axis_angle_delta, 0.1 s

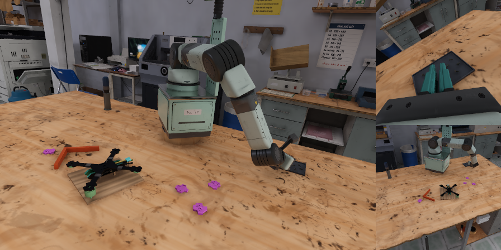R -341 347 801, -83 -40 -39, -37 91 -16, 10. Camera 286 953 1220, -29 -88 -37, -96 29 7

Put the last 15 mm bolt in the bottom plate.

position: 0.0 0.0 -0.6; gripper: 1.0
